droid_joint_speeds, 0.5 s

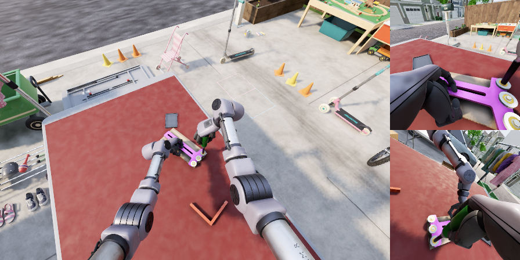R joints 50 -12 45 30 -95 -84, 601 -49 927, -4 0 -100, -12 99 1, 19, tips 15 32 124, 22 67 125, 5 67 125, -12 43 56, -28 40 51. L joints 34 -8 42 28 -45 -6, 622 78 777, -12 -50 -86, -99 10 8, 5, tips 16 -32 108, 22 -61 110, 5 -44 74, -11 -40 66, -27 -38 59. Torso joints 528. Base. Head 0 58. Camera 229 0 1627, 53 0 -85, 0 -100 0

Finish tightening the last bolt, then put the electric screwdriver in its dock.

[0.01, 0.00, -0.06, 0.00, 0.04, -0.03, 0.96, 0.000, 0.000, 0.000, 0.000, 0.000, 0.000, 0.000, 0.000, 0.000, 0.000, 0.000, 0.000, 0.000, 0.000, 0.000, 0.00, 0.00, 0.00, 0.00, 0.00, 0.00, 0.91, 0.000, 0.000, 0.000, 0.000, 0.000, 0.000, 0.000, 0.000, 0.000, 0.000, 0.000, 0.000, 0.000, 0.000, 0.000, 0.000, 0.000, 0.000, 0.000, 0.00, 0.00]
